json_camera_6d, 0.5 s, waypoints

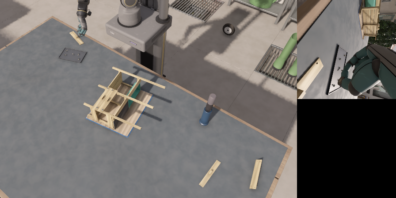R -437 -399 1619, -55 73 41, 53 68 -50, 0, tips 15 35 90, 16 46 91, 5 37 56. Base. Camera 1138, 1 -59 -81
{"arm": {"position": [-0.437, -0.399, 1.619], "rotation": [0.642, 0.056, 0.764, 0.535, 0.682, -0.499], "gripper": 0.000, "thumb": [0.015, 0.035, 0.090], "index": [0.016, 0.046, 0.091], "middle": [0.005, 0.037, 0.056]}, "base": [0.000, 0.000, 0.000]}

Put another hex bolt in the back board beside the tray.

{"arm": {"position": [-0.448, -0.399, 1.611], "rotation": [0.854, 0.041, 0.519, 0.306, 0.767, -0.564], "gripper": 0.000, "thumb": [0.015, 0.036, 0.089], "index": [0.016, 0.044, 0.090], "middle": [0.005, 0.037, 0.056]}, "base": [0.000, 0.000, 0.000]}
